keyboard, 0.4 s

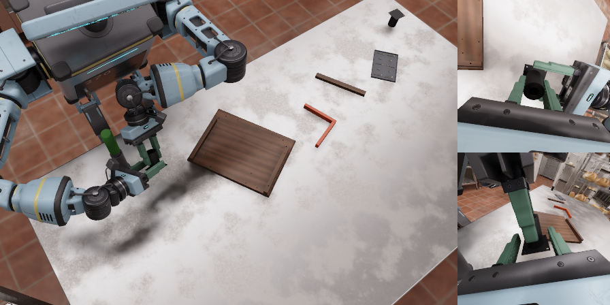R -218 1044 538, 61 29 73, 75 -49 -44, 56. L -221 1031 550, 23 82 -52, -62 -29 -73, 33. Base. Camera 1961, 1 88 48, 100 -1 0

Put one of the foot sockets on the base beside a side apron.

R> a21 r10 s24 k1 j1 L> x10
